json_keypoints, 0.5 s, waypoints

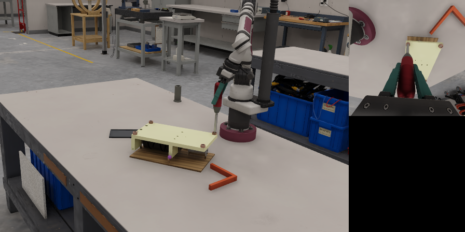R 248 108 240, 17 -30 -94, 87 50 0, 33. Camera 1306 1280 699, -56 -77 -32, -81 58 4
{"arm": {"points": [227.3, 143.9, 352.6, 225.1, 95.1, 239.8, 271.2, 121.7, 240.0]}}

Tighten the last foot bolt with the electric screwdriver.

{"arm": {"points": [230.0, 144.7, 352.5, 242.2, 103.8, 239.8, 259.7, 113.9, 239.9]}}
